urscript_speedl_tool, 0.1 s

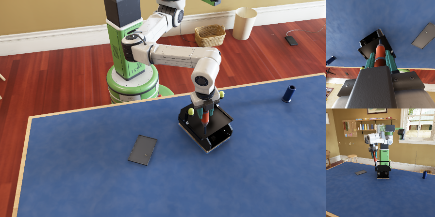R 163 786 664, 13 99 9, -95 15 -27, 30. Base. Camera 1819, 0 75 66, 100 0 0

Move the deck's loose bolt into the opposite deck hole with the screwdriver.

speedl(in_tool([-0.012, -0.068, -0.016, -0.39, 0.12, 0.00]), a=5)
rq_move(254)
set_base([0.000, 0.000, 0.00])
